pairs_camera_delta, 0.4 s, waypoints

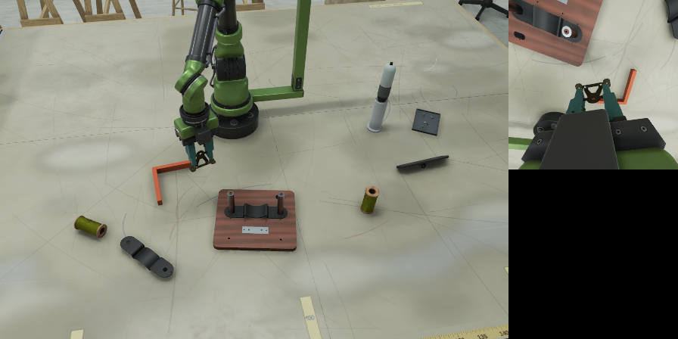R -136 -35 1078, 0 69 72, -87 36 -35, 35. Camera 1652, 0 -70 -72

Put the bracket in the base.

position x=+105 y=+73 z=-66 rotation rx=-0.4 ry=+14.6 rz=+15.1 grip=-10
